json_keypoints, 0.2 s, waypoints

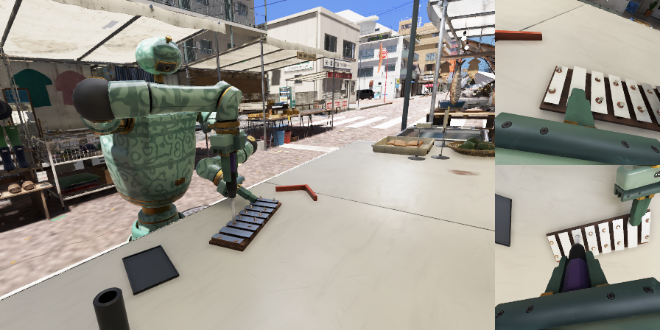R 522 -195 168, 0 0 -100, 0 100 0, 29. L 511 -34 33, 88 0 -47, 0 -100 1, 0. Base. Camera 874 -787 374, -43 87 -25, 90 44 -5
{"right": {"points": [522.1, -194.2, 287.8, 521.8, -219.0, 167.9, 522.0, -170.3, 167.7]}, "left": {"points": [404.5, -34.0, 88.9, 510.6, -44.1, 32.7, 510.5, -24.1, 32.6]}, "base": [0.0, 0.0, 0.000]}

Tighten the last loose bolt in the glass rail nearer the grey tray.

{"right": {"points": [523.3, -193.4, 284.7, 523.5, -213.0, 164.8, 523.5, -174.6, 164.7]}, "left": {"points": [407.2, -34.5, 81.1, 511.1, -44.0, 21.0, 511.0, -24.0, 21.0]}, "base": [0.0, 0.0, 0.001]}
